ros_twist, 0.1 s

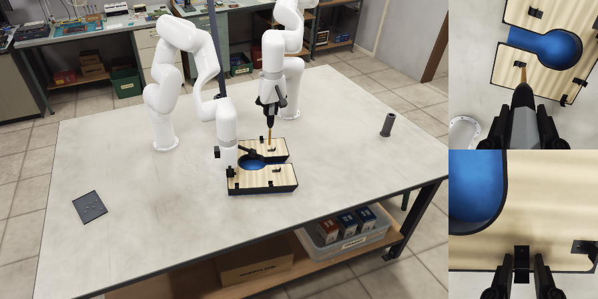R 416 -122 65, -1 1 -100, 96 -28 -1, 25. L 337 88 254, -2 1 -100, 0 -100 -1, 30. Camera 1276 -384 923, -74 21 -64, 32 95 -6

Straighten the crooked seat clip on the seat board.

right_twist: {linear: {x: -0.004, y: 0.000, z: 0.040}, angular: {x: 0.00, y: 0.00, z: 0.00}}
right_gripper: {position: 0.025}
left_twist: {linear: {x: 0.000, y: 0.000, z: 0.035}, angular: {x: 0.00, y: 0.00, z: 0.00}}
left_gripper: {position: 0.000}
